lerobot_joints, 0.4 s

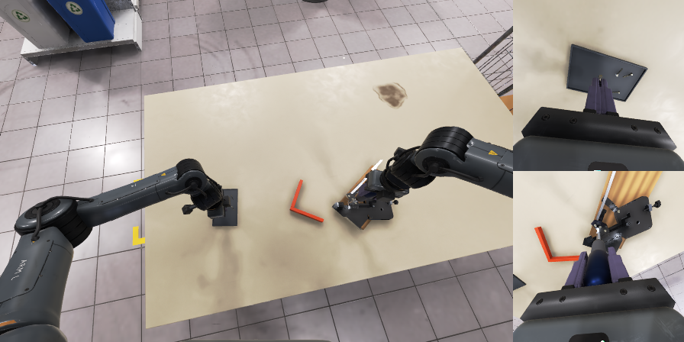R joints 100 64 -123 114 -67 -6 -28, 395 -359 187, 1 -1 -100, -25 -97 1, 35. L joints 50 35 -83 100 -72 -33 63, 374 127 49, 2 -8 -100, 99 13 1, 2. Torso joints 495. Base. Head 0 69. Camera 216 0 842, 36 0 -93, 0 -100 0
{"right_j1.pos": 99.5, "right_j2.pos": 64.5, "right_j3.pos": -122.6, "right_j4.pos": 114.4, "right_j5.pos": -66.6, "right_j6.pos": -6.4, "right_j7.pos": -27.7, "right_grip.pos": 37, "left_j1.pos": 50.1, "left_j2.pos": 34.8, "left_j3.pos": -83.3, "left_j4.pos": 99.9, "left_j5.pos": -71.9, "left_j6.pos": -33.1, "left_j7.pos": 63.4, "left_grip.pos": 2, "t1.pos": 494.8, "forward.pos": 0.0, "left.pos": 0.0, "turn_left.pos": 0.0, "pan.pos": 0.0, "tilt.pos": 68.8}

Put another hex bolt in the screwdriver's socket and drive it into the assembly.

{"right_j1.pos": 99.1, "right_j2.pos": 64.5, "right_j3.pos": -122.7, "right_j4.pos": 114.3, "right_j5.pos": -66.0, "right_j6.pos": -6.9, "right_j7.pos": -27.8, "right_grip.pos": 0, "left_j1.pos": 48.9, "left_j2.pos": 42.6, "left_j3.pos": -84.0, "left_j4.pos": 105.3, "left_j5.pos": -56.2, "left_j6.pos": -27.5, "left_j7.pos": 27.3, "left_grip.pos": 5, "t1.pos": 494.6, "forward.pos": 0.0, "left.pos": 0.0, "turn_left.pos": 0.0, "pan.pos": 0.1, "tilt.pos": 68.8}
